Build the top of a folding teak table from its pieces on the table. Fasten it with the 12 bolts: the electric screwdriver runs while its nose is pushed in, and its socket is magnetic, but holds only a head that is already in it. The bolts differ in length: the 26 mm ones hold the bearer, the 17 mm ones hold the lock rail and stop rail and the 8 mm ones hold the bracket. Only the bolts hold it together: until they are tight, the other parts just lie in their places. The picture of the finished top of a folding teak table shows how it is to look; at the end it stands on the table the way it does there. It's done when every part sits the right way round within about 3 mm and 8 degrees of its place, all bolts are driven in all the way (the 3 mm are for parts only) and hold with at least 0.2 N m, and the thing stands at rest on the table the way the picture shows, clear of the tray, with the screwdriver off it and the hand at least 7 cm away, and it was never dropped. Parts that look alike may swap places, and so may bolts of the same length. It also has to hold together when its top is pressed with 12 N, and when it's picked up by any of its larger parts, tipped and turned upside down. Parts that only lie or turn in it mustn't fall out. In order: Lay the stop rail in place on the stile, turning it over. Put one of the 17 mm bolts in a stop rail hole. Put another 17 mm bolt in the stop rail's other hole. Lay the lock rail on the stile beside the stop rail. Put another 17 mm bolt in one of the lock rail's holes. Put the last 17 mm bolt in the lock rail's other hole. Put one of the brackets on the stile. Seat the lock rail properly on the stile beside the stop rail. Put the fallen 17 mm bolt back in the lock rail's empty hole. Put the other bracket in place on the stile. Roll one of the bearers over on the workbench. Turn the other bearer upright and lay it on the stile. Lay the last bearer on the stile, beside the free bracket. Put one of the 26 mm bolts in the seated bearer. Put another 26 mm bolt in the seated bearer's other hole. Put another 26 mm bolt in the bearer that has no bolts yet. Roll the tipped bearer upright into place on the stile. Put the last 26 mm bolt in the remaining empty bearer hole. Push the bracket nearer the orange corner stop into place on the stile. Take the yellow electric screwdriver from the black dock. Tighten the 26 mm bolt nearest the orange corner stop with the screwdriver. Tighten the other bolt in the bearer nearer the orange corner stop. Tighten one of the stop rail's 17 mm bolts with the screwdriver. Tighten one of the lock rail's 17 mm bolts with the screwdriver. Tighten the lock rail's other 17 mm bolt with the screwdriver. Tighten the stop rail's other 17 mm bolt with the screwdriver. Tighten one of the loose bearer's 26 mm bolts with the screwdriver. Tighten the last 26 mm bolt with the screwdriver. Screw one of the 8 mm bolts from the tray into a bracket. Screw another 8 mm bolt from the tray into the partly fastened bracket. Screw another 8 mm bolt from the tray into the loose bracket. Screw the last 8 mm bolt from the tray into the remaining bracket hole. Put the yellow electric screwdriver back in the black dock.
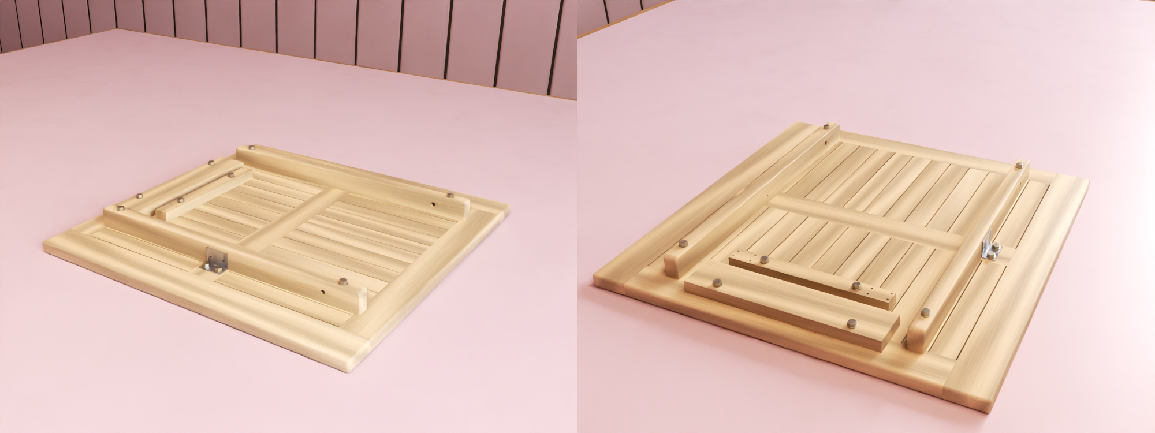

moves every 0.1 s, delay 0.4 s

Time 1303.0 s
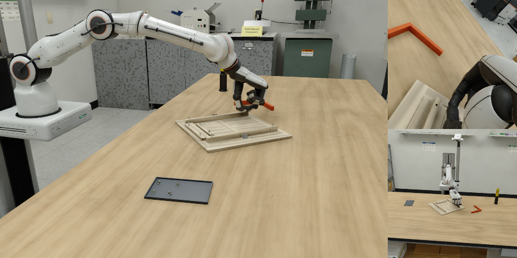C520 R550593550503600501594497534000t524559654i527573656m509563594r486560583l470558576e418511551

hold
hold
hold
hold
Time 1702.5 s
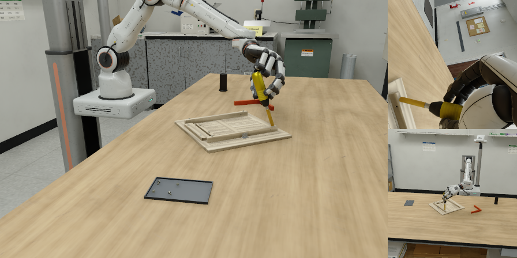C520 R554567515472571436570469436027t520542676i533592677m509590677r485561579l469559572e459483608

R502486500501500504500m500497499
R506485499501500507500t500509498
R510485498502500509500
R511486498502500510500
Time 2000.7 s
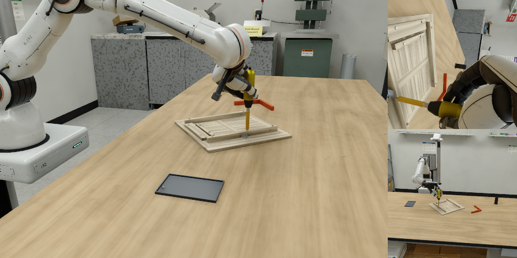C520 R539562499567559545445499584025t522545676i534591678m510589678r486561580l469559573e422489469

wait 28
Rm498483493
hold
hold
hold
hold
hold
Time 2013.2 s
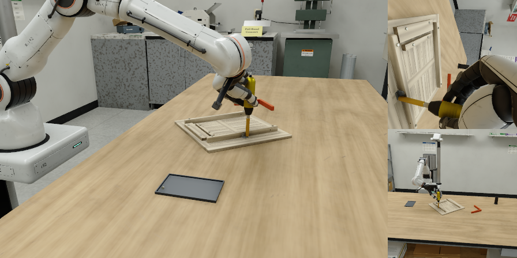C520 R540568498567560544445499584024t522545676i533591678m508589678r486561580l469559573e424491469

hold
R498504500
R498504500
R499505500
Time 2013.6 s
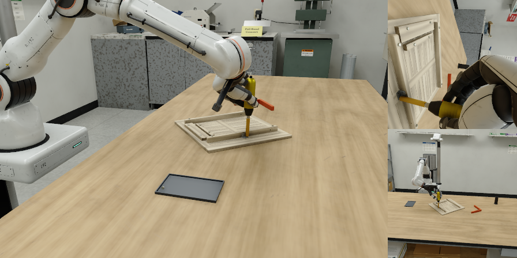C520 R540569498567560545445499584024t521544676i533591678m508589678r486561580l469559573e424491468

hold
Rm500483493
hold
hold
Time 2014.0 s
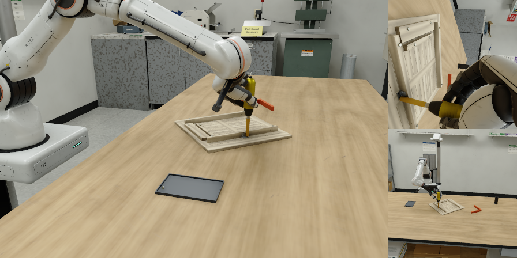C520 R540569498567560545445499584024t521544676i533591678m508589678r486561580l469559573e424491468

hold
hold
hold
hold
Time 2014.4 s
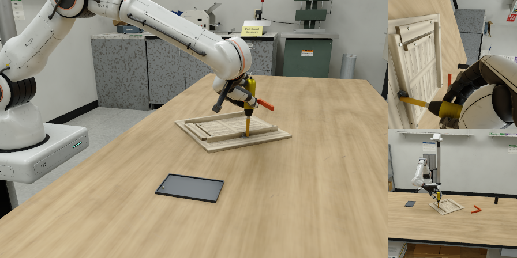C520 R540569498567560545445498584024t521544676i533591678m508589678r486561580l469559573e424491468

Rt505534487
hold
R498504499
R498505499
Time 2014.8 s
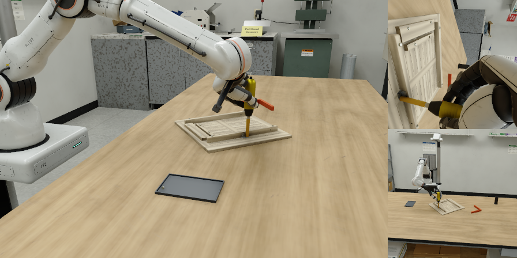C520 R540569498567560545445498584024t521544676i533591678m508589678r486561580l469559573e424492468

hold
hold
R499504500
R499505500
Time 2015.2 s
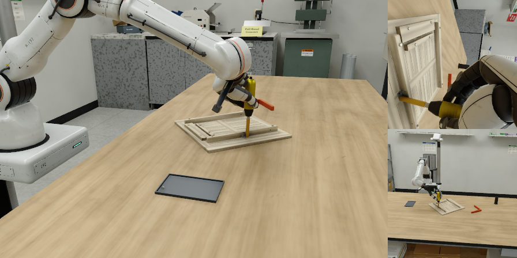C520 R540570498567560545445499584024t521544676i533591678m508589678r486561580l469559573e424491468

hold
R499504499499500500500t508535487i498485496
Rt508536487
R499505499
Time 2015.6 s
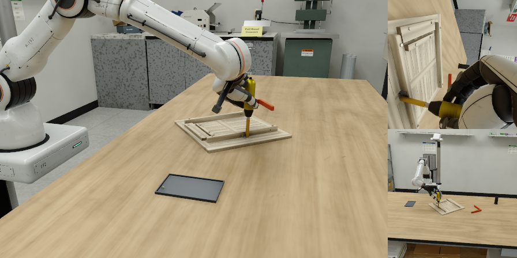C520 R540570498567559545445498584024t521544676i533591678m508589678r486561580l469559573e424492468

hold
R499505500
hold
Ri498483495
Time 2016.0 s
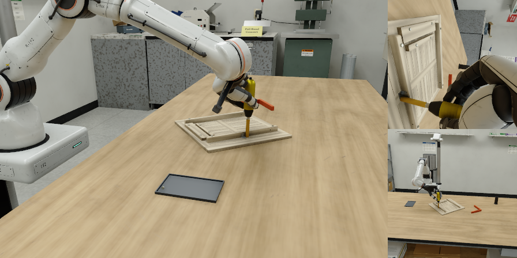C520 R540570498566560545445499583024t520544676i533590678m508588678r486561580l469559573e424492468

hold
hold
hold
Rt507536487
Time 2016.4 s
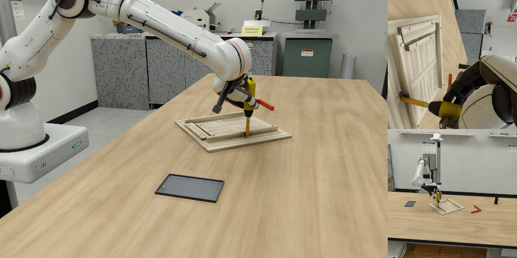C520 R540570498567560545445499584024t521544676i533590678m508588678r486561580l469559573e424492468

hold
hold
hold
hold
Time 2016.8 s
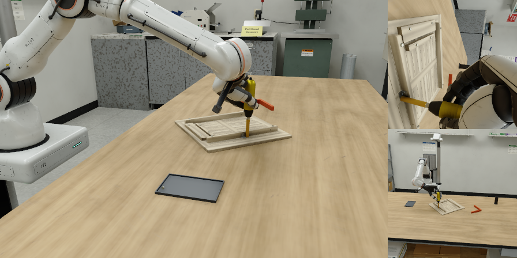C520 R540570498567560545445499584024t521544676i534590678m508588678r486561580l469559573e424492468

hold
Rt508536487
Rt508535487i498484495l500501499
R499503500t507528491i498487497m500487495
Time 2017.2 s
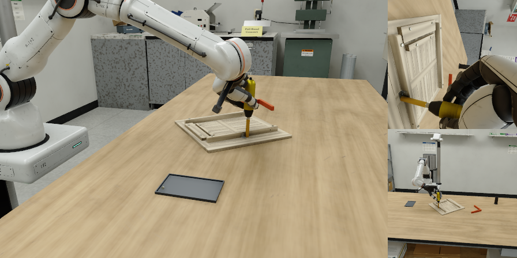C520 R540570498567560545445499584024t521544676i534590678m508588678r486561580l469559573e424492468

R499501499t506523493i498490497m500490496
R500501497502500502500t506519495i498491498m500492497
R503502493506500504500t505516496i499492498m500492497
R506504489509500506500t505514496i499493498m500493497
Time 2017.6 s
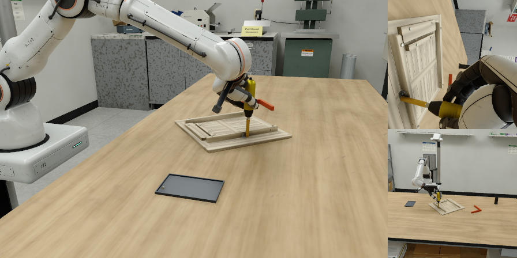C520 R540570498567560545445499584024t521544676i534590678m508588678r486561580l469559572e424492468

R508505486512500508500t505513496i499494498m500494497
R509506485513500508500t504513497
R509507485513500508500t504512497i499495499m500495498
R507507488511500507500
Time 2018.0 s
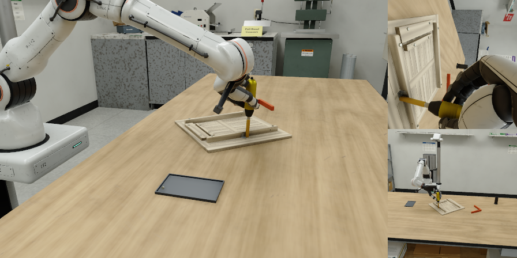C520 R540569497565560547445494583026t522543676i533591678m509589678r486562579l468560572e426494467

R505507490509500506500t504511497
R503504494506501504500i500494499
R501501498503501502500
R499497500t503511498
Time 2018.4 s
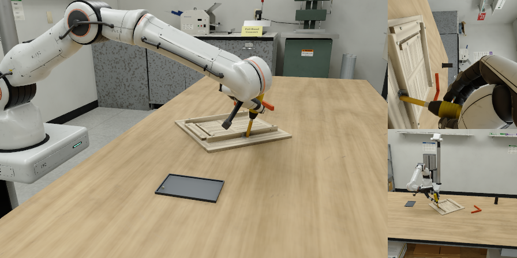C520 R544570491558558558447472580026t523543676i533592678m509589678r486562579l468560572e434509460

R499495499t502511498i499495499
R499491501498500498500
R497485504496500496500
R494482508493500495500m499496498
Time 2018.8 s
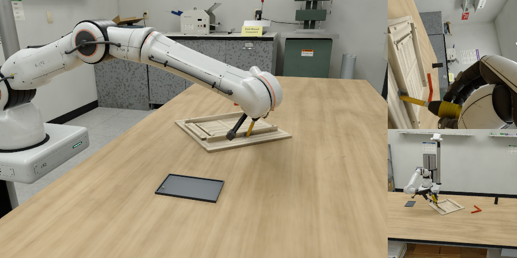C520 R546571488554556563449462577026t523542676i534591678m509589678r486562579l468560572e438518457

R492484509491500494500
R493489507493500496500t500511497
R496494503
Rt499511497
